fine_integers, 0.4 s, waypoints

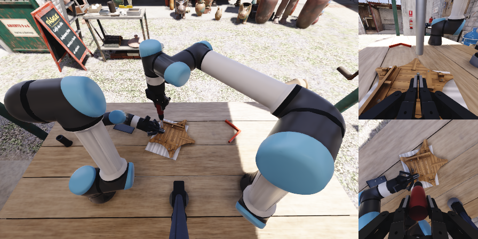R 379 95 336, -2 0 -100, -57 -82 1, 34. L 381 113 86, -24 -94 -26, -97 24 3, 2. Camera -87 -1 855, 59 0 -81, -1 -100 0
37865,9470,33592,29961,-9412,-293,3424,38069,11336,8614,12081,-15033,8890,182

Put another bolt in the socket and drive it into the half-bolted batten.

37899,9463,33667,29959,-9414,-300,0,38289,11606,9523,10100,-14165,9141,15
